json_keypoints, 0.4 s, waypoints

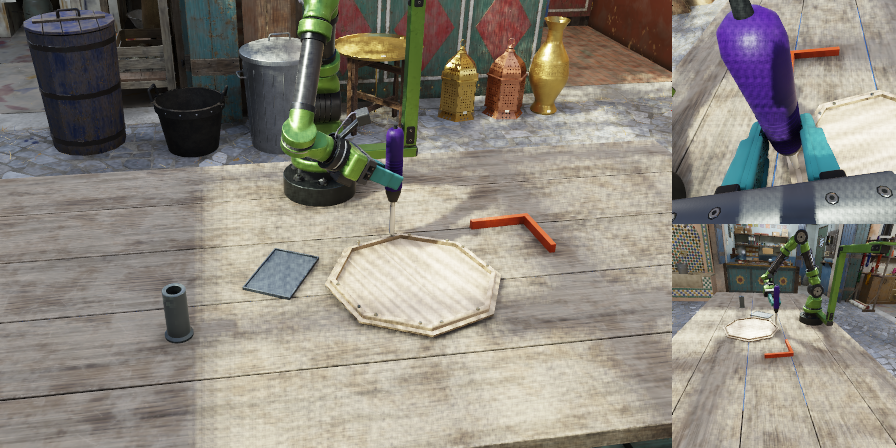R 264 101 915, -20 83 -52, 97 24 0, 33. Camera 1481 -205 1527, -86 14 -50, 16 99 1
{"arm": {"points": [288.9, 0.9, 977.1, 238.4, 94.4, 915.2, 290.2, 107.2, 915.3]}}

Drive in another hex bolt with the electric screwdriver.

{"arm": {"points": [289.4, 1.4, 972.0, 254.9, 98.9, 910.5, 274.7, 103.9, 910.5]}}
